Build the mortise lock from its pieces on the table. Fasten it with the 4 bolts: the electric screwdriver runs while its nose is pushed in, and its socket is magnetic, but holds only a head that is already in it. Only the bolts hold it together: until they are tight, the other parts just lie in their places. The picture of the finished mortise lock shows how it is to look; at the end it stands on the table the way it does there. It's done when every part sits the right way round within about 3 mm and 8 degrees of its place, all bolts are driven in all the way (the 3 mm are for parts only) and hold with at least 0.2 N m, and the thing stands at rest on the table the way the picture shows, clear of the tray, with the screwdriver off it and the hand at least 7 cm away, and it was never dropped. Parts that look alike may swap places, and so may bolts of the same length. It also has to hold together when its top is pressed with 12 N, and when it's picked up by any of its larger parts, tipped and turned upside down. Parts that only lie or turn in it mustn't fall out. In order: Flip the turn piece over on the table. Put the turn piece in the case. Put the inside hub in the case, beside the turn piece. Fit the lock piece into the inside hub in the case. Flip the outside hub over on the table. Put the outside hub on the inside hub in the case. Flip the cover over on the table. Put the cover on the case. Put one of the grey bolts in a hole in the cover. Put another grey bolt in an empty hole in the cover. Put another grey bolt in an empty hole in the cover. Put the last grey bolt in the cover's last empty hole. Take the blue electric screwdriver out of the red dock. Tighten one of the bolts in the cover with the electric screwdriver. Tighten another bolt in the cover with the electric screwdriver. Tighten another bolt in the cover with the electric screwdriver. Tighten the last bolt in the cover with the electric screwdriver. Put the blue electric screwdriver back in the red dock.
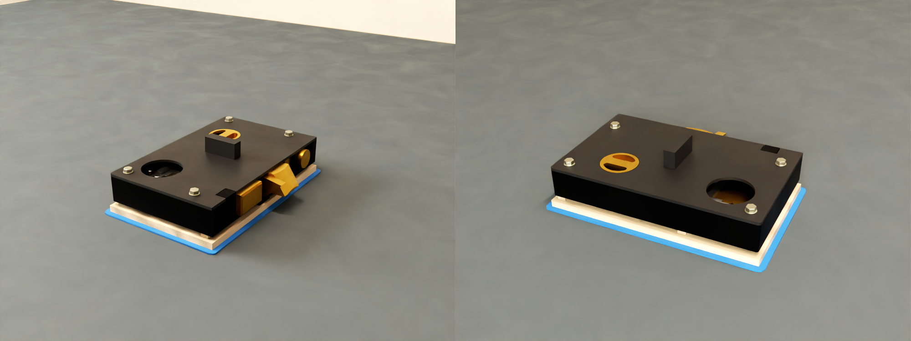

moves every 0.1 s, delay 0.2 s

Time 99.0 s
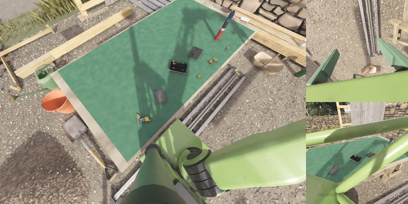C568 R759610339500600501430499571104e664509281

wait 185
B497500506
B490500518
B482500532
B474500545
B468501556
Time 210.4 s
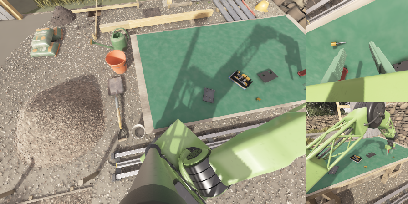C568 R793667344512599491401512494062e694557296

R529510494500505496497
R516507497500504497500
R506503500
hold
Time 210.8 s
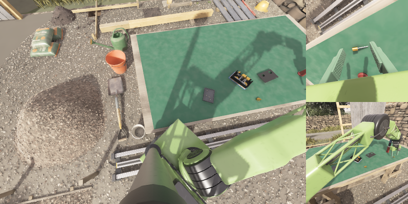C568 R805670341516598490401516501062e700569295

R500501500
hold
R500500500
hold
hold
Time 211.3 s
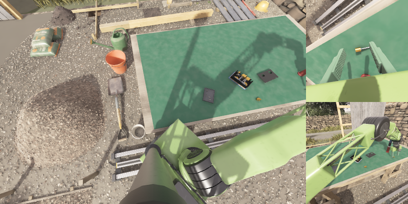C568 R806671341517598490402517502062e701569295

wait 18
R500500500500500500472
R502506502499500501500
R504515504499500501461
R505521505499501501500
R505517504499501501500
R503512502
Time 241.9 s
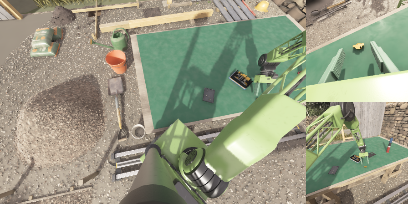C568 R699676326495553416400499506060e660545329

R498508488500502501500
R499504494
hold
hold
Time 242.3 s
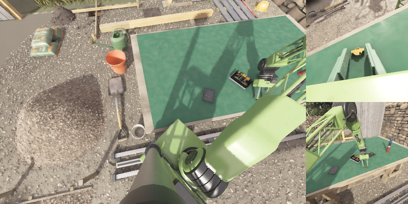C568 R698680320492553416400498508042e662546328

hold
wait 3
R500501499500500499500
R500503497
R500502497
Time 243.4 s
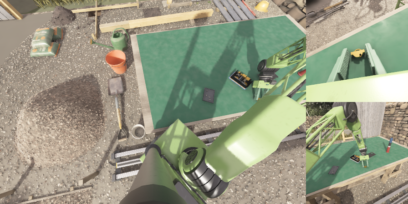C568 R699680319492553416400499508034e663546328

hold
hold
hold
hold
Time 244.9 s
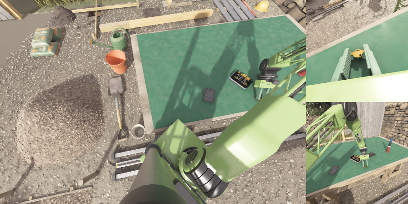C568 R699677320489557419401491507033e663541324

R504499516528494525500
R505500516529493522500
R506501517530492520500
R507501518531491517500
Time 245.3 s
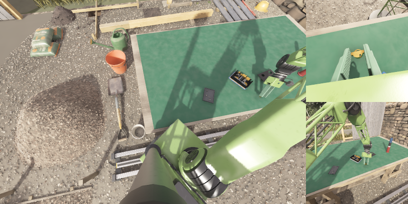C568 R700674326469576443411455489033e667535312

R508501518531490514500
R508501517531489511500
R508502517531488507500
R508503517531488505500
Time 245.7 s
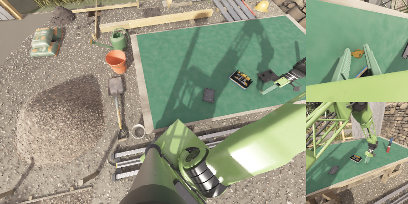C568 R703674334454586478430450449033e673532303

R509504516531489502500
R510505516530489500500
R509504514527489498500
R508507512522491497500
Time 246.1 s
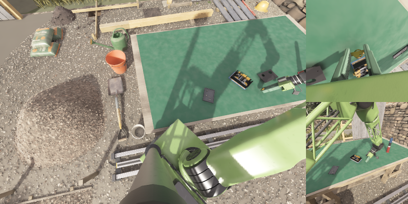C568 R706675339452587505442473423033e677531295

R505509507516494497500
R502509503508497498500
R500506501
hold
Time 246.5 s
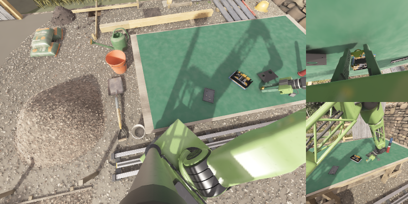C568 R709678343453585524452499412033e681533292

hold
hold
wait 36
R500500500500500500515
R500500500500500500504
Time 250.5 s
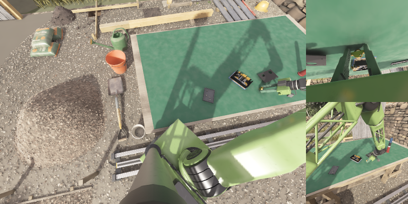C568 R709679343453585525452499412033e681534292

hold
hold
R500500500500500500505
hold
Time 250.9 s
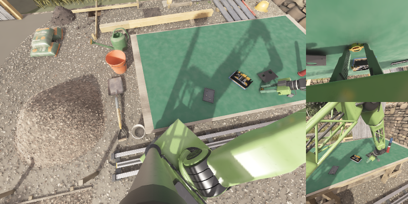C568 R709679343453585525452499412037e681534292

R501499500
R501498500
R500498500
R500493499
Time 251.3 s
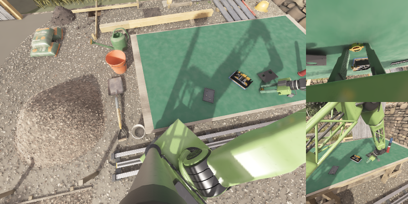C568 R709679343453585525452499412042e681534292

R500486499499500499514
R502485497492500491500
R503489496485499482524
R504490497484499477500
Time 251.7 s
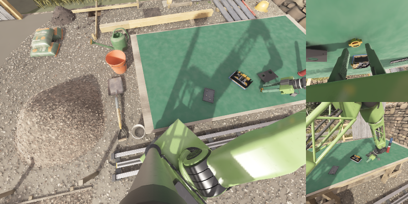C568 R709674342458588520452498412055e677528292

R507491497486499475500
R506494498490500478500
R504496500494500483500
R503499499497499489500
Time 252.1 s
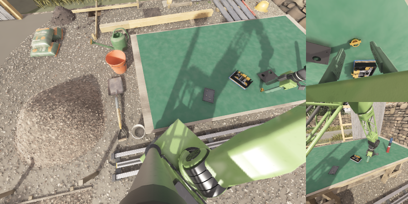C568 R712671341493600501451497413066e663517297

hold
hold
hold
hold
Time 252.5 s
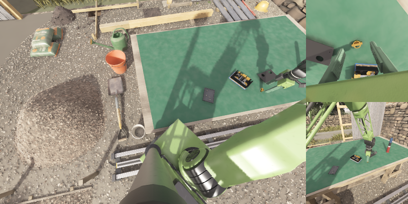C568 R712671341500600499452499412066e660515298

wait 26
R500504501500500500482
R499512501
R499519501500499500475
R499519501
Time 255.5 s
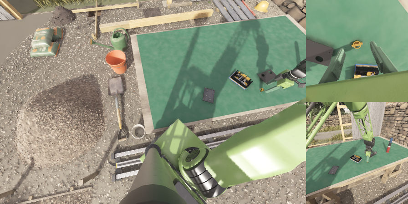C568 R712675341500600499452499412046e661517299

R500515501
R500507500
hold
hold
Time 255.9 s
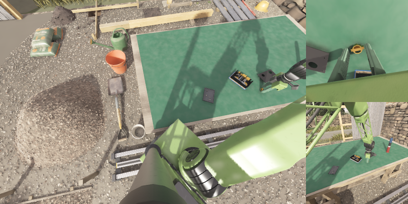C568 R712680341500600499453499412041e663521302

hold
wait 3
R500502500500500501500
R500505500
R501505499
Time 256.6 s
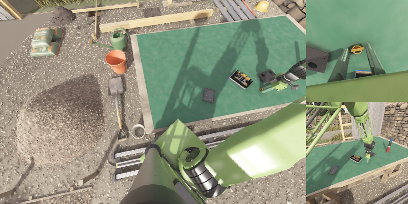C568 R712680341499600499453499412041e663521302

R500502499500499500493
R500501500
hold
R500501500
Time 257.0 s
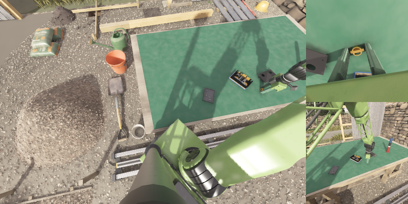C568 R712681341499600499454499411034e664522302

R500501500500500500466
hold
hold
hold
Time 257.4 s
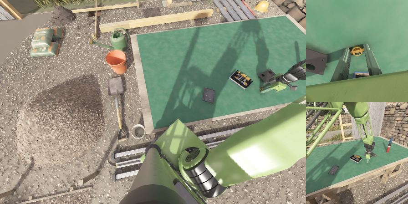C568 R712681341499600499454499411033e664522302

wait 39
R500496500
R500490500
R500483501
R501479502
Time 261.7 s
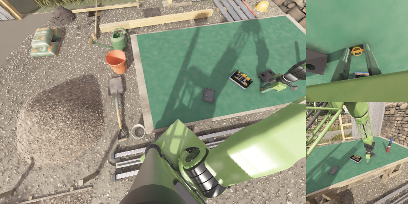C568 R712680341499600499454499411033e663521301

R501480501
R500485500
R500491500
hold
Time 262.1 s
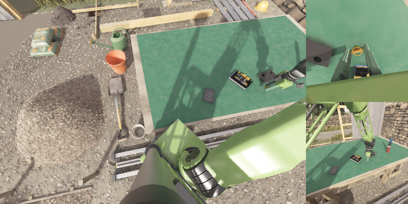C568 R712672341499600499454499411033e660516299

hold
hold
hold
B503498503
B513491511
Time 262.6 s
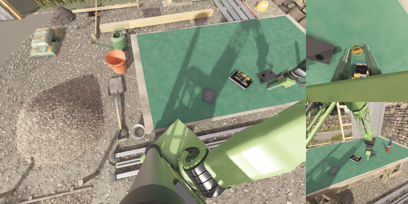C568 R712670341499600499454499411033e659515299

B527483522
B538475530
B542470535
B541470535
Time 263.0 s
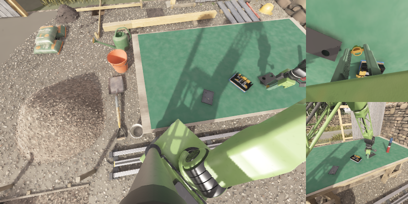C568 R712670342499600499454499411033e658516297

B534473531
B524480522
B512490511
hold
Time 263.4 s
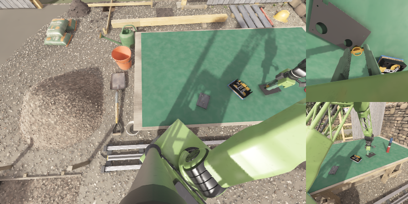C568 R712670341499600499454499411033e659516299

hold
hold
hold
hold
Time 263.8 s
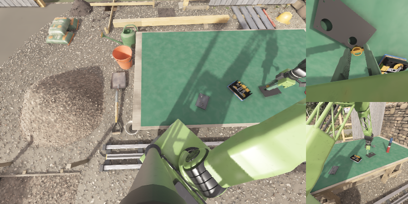C568 R712670341499600499454499411033e659515299

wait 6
R498498500500499500500
R493492501501495499500
R485487502501490498500
R472485502501484498500
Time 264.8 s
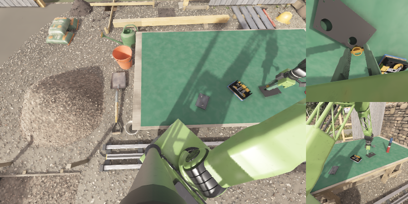C568 R711669342500600500457500410033e658514298

R462487502501479499500
R457490502500476499500
R454494503500475500500
R452498503500475500500
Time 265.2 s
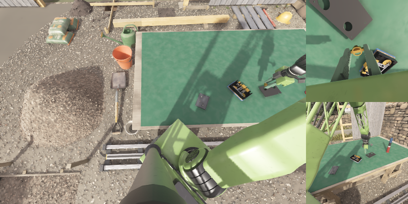C568 R698664342502600501481502402033e647505298

R452501503499475500500
R453506503499474501500
R455510503499474501500
R457514502498475501500
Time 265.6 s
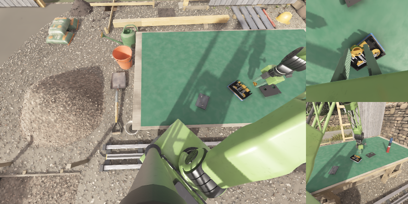C568 R678664342502600501520501402033e636500301

R463518502498479502500
R478518500499487502500
R491515499499494501500
R497508500
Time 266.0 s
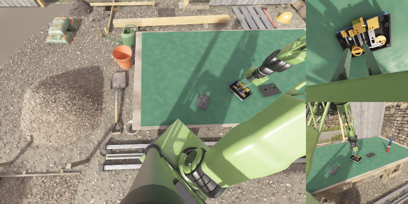C568 R661670342500600499552499415033e632502309

hold
hold
hold
hold
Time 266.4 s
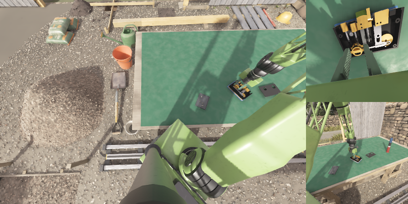C568 R660673342500600498555499416033e632504310

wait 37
R500501500
R500502500500499499500
R500503500
R500504500
R500505500
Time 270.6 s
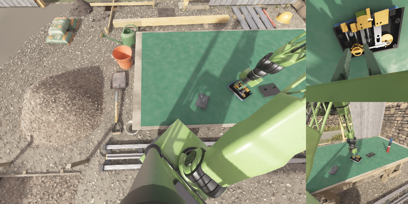C568 R660674342501600498555498417033e632504311

R500504500
R500504500
R500505500
R500505500
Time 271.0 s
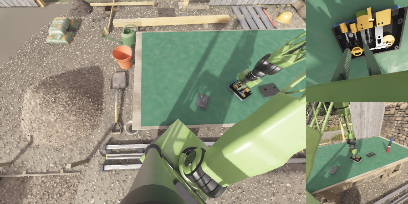C568 R660676342501600498555498417033e633506312

R500505500
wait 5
R499504500
R499503500
hold
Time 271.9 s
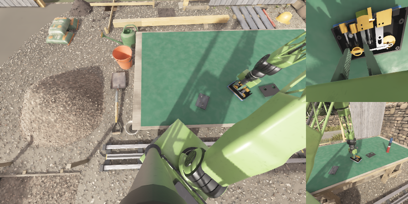C568 R660676342501600499555498417033e633506312

hold
R500502500
hold
hold
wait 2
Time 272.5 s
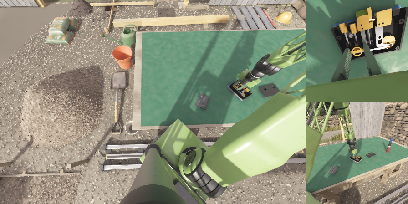C568 R660676342501600499555498417033e633506312

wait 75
R499502500500500500514
R499502500500500500505
hold
hold
R500501500
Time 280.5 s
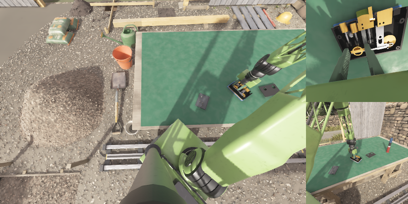C568 R660676342501600498555498417037e633506312

R500496500
R500489500
R500481500
R500478500
R500482500
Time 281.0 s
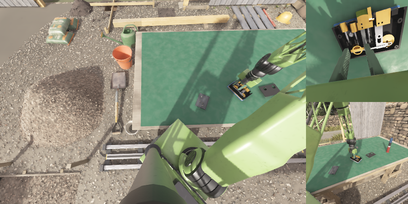C568 R660673342501600498555498417038e631503309

R500487501
R500493500
hold
hold
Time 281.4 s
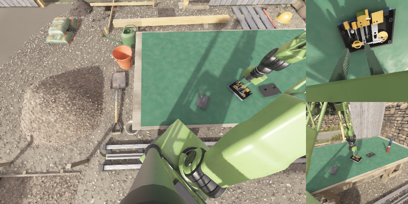C568 R660665342501600499555498417038e628499306

hold
hold
B497502496
B489510485
R500499500 B479520471
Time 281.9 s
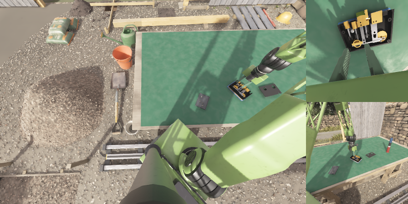C568 R660665342501600498555498417038e628499305

B472524463
B475520467
B486511482
hold
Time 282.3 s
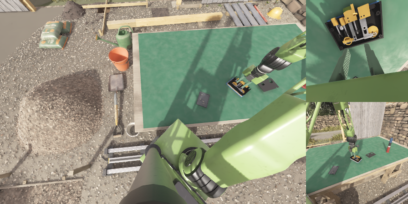C568 R660665342501600499555498417038e628498305

hold
hold
hold
hold
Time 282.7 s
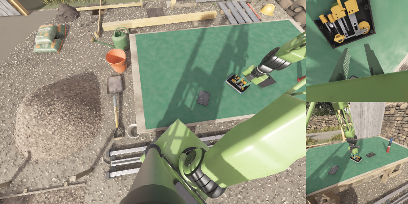C568 R660665342501600499555498417038e628499306

hold
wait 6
R501499500500502500506
R505495501499509501500
R512491503498518502513
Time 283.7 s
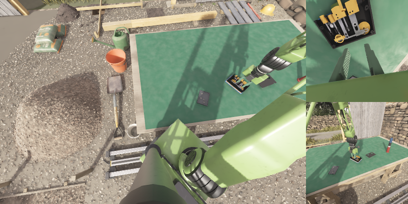C568 R660665342501600498555498416038e628498306

R520490504497526502500
R526491506496531502507
R530494507495534503500
R531496507495534503506
